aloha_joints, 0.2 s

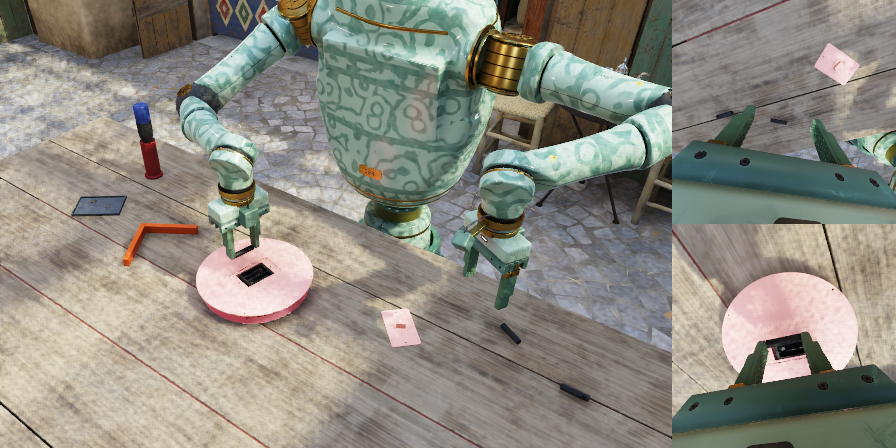R joints 65 25 -70 97 102 -121 29, 471 -101 88, 0 -1 -100, -97 24 0, 48. L joints 113 79 -115 123 115 -95 42, 383 371 171, 1 0 -100, -50 -87 -1, 78. Torso joints 309. Base. Camera 1130 576 836, -66 -45 -60, -57 82 1
[1.967, 1.384, -2.015, 2.141, 2.000, -1.653, 0.733, 0.71, 1.136, 0.436, -1.221, 1.686, 1.779, -2.105, 0.515, 0.43, 0.309, 0.000, 0.000, 0.000]

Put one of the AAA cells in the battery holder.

[1.966, 1.386, -2.014, 2.141, 2.003, -1.650, 0.726, 0.71, 1.107, 0.379, -1.230, 1.632, 1.709, -2.065, 0.493, 0.34, 0.309, 0.000, 0.000, 0.000]
